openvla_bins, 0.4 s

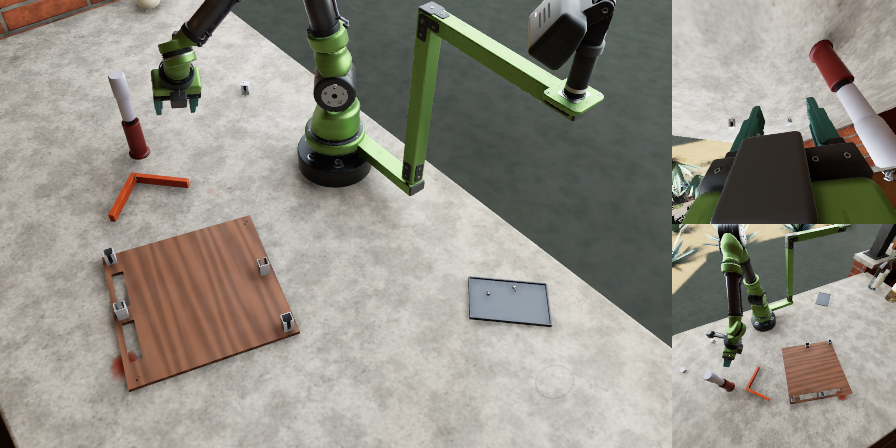R -352 -259 1379, -25 29 92, -95 13 -30, 62. Camera 970, 0 -68 -74

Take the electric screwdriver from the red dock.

115 100 127 59 162 141 168
